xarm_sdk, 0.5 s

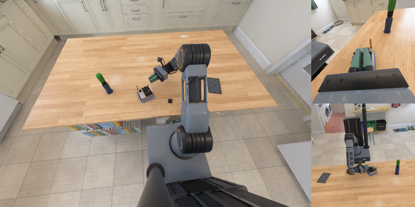R 471 137 117, -45 88 -17, 89 45 0, 7. Base. Camera 4 160 654, 47 -5 -88, -11 -99 0
arm.set_servo_cartesian([470.5, 137.0, 116.5, 179.2, -80.3, 117.8])
arm.set_gripper_position(61)
base.move(0.0, 0.0, 0.0)

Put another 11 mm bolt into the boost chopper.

arm.set_servo_cartesian([474.0, 166.9, 92.6, 183.6, -84.6, 115.4])
arm.set_gripper_position(0)
base.move(0.1, 0.0, 0.0)
